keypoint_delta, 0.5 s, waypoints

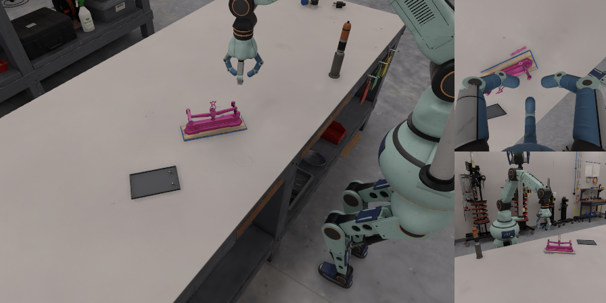R 44 652 952, -1 100 0, 78 0 -62, 39, tips 0 -27 132, 24 14 133, -24 14 132. Base. Camera 836, 0 73 69, 100 1 0

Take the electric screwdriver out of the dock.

R501499500477500519523500483t500480512i518510512m483510512 B500500500
